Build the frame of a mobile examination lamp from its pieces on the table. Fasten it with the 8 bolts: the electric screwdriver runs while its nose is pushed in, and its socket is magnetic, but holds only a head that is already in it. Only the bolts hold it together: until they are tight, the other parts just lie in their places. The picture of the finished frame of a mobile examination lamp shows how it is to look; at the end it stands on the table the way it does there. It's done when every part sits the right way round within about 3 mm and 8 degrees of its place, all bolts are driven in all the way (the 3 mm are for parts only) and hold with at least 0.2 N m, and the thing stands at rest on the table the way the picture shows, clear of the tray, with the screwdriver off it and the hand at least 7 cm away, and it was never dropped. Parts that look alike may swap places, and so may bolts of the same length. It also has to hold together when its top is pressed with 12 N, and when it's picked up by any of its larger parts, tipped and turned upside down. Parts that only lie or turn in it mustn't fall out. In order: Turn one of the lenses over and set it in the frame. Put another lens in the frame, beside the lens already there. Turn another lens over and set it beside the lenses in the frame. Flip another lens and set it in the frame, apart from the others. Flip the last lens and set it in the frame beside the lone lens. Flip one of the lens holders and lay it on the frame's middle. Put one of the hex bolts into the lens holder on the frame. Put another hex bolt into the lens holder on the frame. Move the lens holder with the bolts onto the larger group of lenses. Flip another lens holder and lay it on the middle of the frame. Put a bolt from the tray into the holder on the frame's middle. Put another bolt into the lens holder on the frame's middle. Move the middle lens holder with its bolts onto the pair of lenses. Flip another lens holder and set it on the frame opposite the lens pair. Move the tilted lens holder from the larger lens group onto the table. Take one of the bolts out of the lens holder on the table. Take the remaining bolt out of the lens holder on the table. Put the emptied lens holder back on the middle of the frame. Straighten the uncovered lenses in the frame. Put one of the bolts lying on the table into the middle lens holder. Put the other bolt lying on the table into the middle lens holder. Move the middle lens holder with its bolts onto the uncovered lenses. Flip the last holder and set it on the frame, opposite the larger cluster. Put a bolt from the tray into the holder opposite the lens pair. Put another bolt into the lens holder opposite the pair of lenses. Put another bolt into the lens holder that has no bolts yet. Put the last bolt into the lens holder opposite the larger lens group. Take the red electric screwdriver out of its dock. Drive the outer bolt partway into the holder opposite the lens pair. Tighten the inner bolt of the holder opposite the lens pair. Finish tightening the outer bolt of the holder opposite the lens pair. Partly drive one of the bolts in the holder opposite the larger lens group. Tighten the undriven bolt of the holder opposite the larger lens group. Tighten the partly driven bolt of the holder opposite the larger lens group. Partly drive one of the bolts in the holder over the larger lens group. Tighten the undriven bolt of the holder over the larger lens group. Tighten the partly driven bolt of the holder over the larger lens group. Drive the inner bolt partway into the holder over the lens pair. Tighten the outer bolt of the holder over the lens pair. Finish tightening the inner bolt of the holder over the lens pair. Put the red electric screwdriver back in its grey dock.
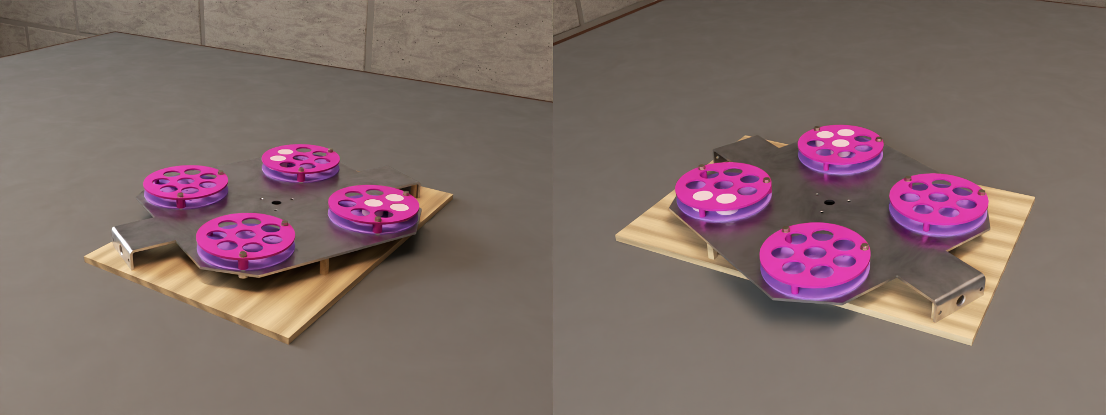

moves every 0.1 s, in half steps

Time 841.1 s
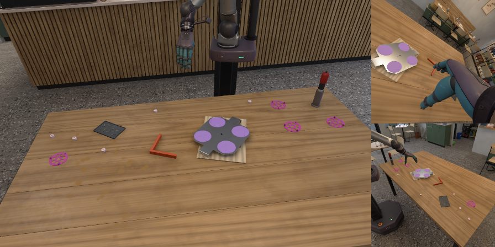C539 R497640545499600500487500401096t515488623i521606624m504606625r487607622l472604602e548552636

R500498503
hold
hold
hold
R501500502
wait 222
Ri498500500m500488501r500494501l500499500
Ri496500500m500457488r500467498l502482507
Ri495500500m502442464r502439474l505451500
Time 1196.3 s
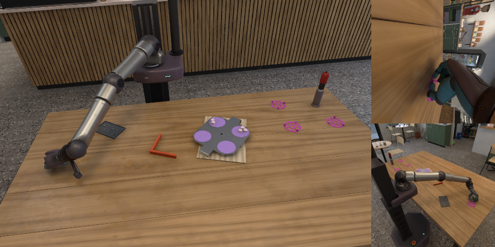C539 R341720454469571564410499457003t518534606i518561608m506543574r490540566l479539560e408650513

Ri501495500
Ri500495500
Ri500495500
Rt500501500i500495500
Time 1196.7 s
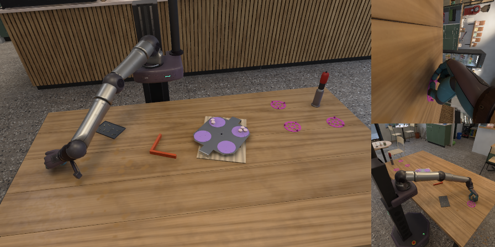C539 R341720454469571564410499457000t517536606i519555609m507543574r490540566l479539560e408650513

Rt500499499i500499499m500500499r500500499l500500499
Rt500501498i500498497m500500497r500500497l501500497
Ri500499498m500500497
Rt501504499i501497499m500500497r500500497l501500497
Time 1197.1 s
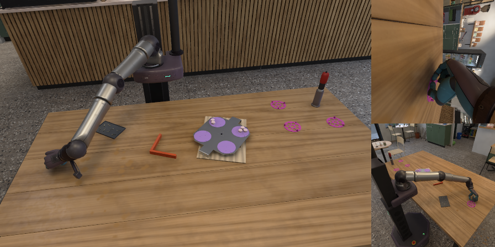C539 R341720454469571564410499457000t517535605i519555607m507543571r490540563l479539557e408650513

Rm500500497r500500497
Rm500500497l500501498
Rt500503499m500500497r500501498
Rm500501498l500501499
Rm500501498r500501499l500501499
Rr500501499
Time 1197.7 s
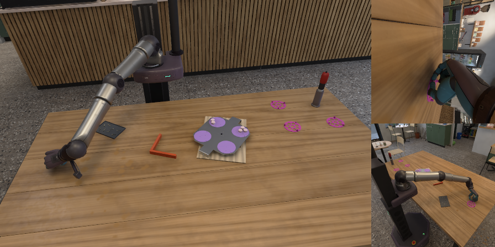C539 R341720454469571564410499457000t518536606i519555608m507544566r490541559l478541554e408650513

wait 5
R501494504496500498500
R501490504489500495500
R499480506480500490500
R499472506472500486500
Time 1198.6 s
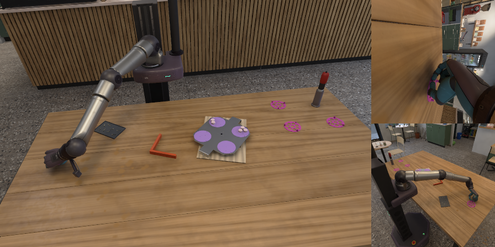C539 R341719454471574561410499457000t518536606i519555608m507544566r490541559l478541554e406643514

R497466507464500481500t501503499
R499464508460500479500
R499462508458500479500
R499460508455500478500
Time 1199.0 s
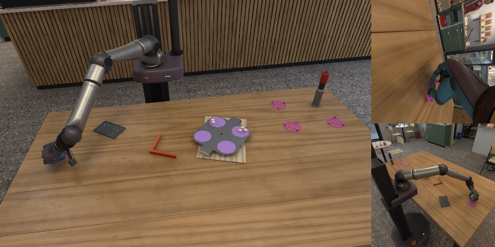C539 R340715454477585547410500457000t518536606i519555608m507544566r490541559l478541554e398623519

R500462510455500478500
R500464510456500477500
R498466511456502477500
R495468511456502477500
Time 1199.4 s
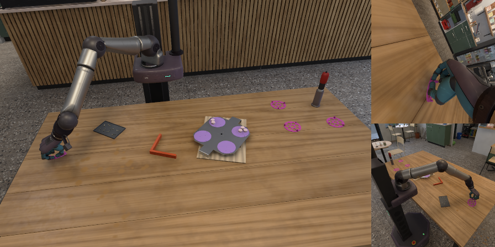C539 R340710455489597522410500457000t518536606i519555608m507544566r490541559l478541554e391609528

R497470512456500477500e471440556
R495474514456500480500
R496476515456500480500
R496478515456500480500
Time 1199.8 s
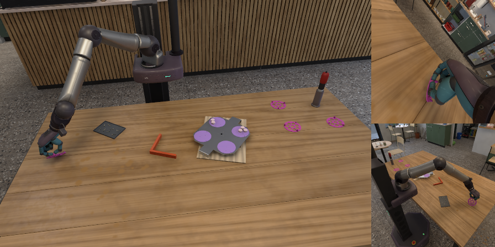C539 R340706455500600499410499457000t518536606i519555608m507544566r490541559l478541554e387600536

R496478515456500477500
R496480515456500477500
R495484516456500477500
R501494519461500477500e534474485
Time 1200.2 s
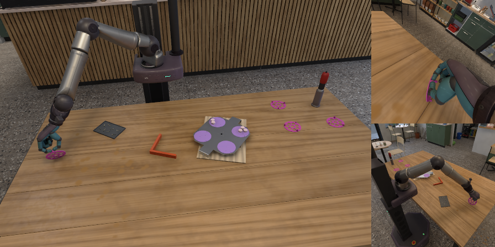C539 R339703456511596475409499458000t518536606i519555608m507544566r490541559l478541554e384595543

R501498519465500479500e577478442
R499492513468500483500
R494488512468500486500t500502499
R492488513465500486500
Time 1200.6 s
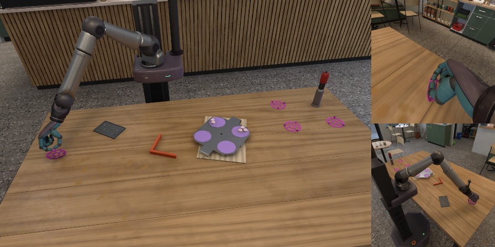C539 R340703458521588458410501457000t518536606i519555608m507544566r490541559l478541554e394592535

R492492516461500484500t500503499
R492496516459500481500i500496498
R491500519456502480500
R491504519456502480500
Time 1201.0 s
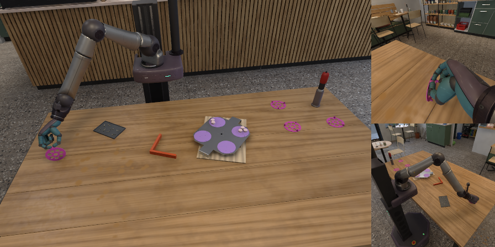C539 R339702459529575441410501457000t518536606i519554608m507544566r490541559l478541554e392595534

R491508519456500480500
R492512520456500480500
R492514520456500480500
R492518520458500479500e436562531
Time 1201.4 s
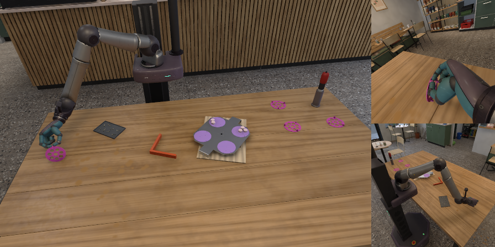C539 R337702461535556425409500457000t518536606i519554608m507544566r490541559l478541554e384602538

R492522520462500481500
R495524516469500485500
R499522513479500488500
R499512506485500493500
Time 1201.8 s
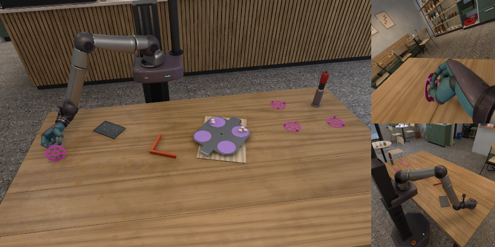C539 R336705463539538416409500458000t518538606i519551607m507544566r490541559l478541554e376611542

R501506504t499502499i500498500
hold
hold
Rt500502499i500498499
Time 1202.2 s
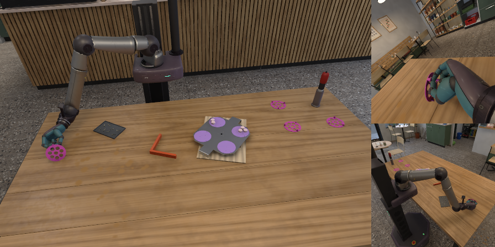C539 R336706464540535415409500457000t517539605i519551607m507544566r490541559l478541554e375614542

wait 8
Rm500500501
Rt500501500i500501500m500500502r500500502l500500501
Rt500500501i499504501m500501504l500499504
Rt500499501i499505501m500501505r500497504
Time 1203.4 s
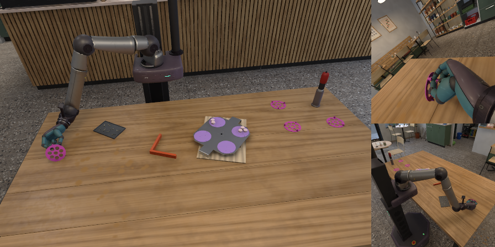C539 R336706464540535415409500457000t518539606i519553608m507545569r490541561l478540556e375614542

Rt500496501i499506500r500498504l500500502
Rl500500502
R499500506t500496500i499504500m499500502r500501502l501499502
R497504512503500500500
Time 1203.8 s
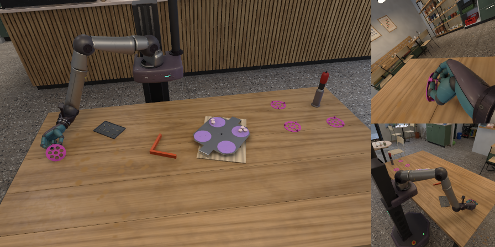C539 R336706464540535415409500457002t517535606i518559608m506545573r490540565l479539559e375614542

R493508517504500502500t500497500i500503500m500499501
R491510521508500504500i500502500m500499501
R490512524512500506500
R490516524521500512500
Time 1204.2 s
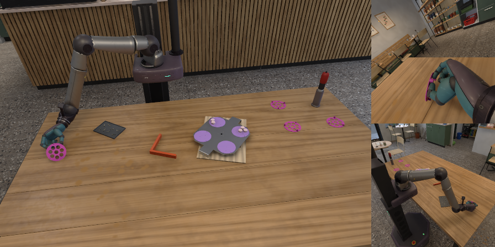C539 R334709467539540417409500458005t517533606i518561608m506544574r490540566l479539559e374614543

R490520524531500515500
R494522522537500517500
R494522519541500519500
R494524519542500521500
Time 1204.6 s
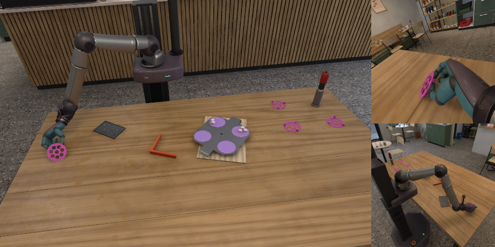C539 R333713470535558426409500458005t517533606i518561608m506544574r490540566l479539559e378610540

R495522516544500523500
R496524515545500522500
R495522511544500523500
R497522510544500523500
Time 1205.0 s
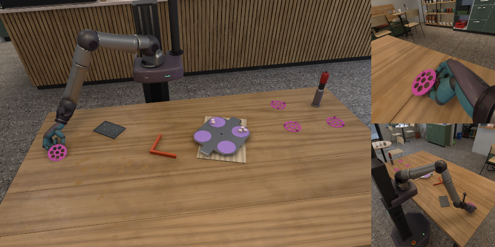C539 R332718473527578443409500458005t517533606i518561608m506544574r490540566l479539559e384606535

R499520508541500519500t500499500i500501500
R499514508537500517500
R499510508529500513500t500497500i499503500
R495508514520500510500
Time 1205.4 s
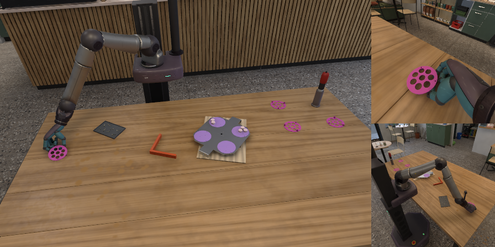C539 R331721475520589459409500458008t517531606i518564608m506544574r490540566l479539559e390604531

R493504517t500495501i499504500
R492502520t500497500
R492500523t500496500i500504500
R490498524i500503500e488496511
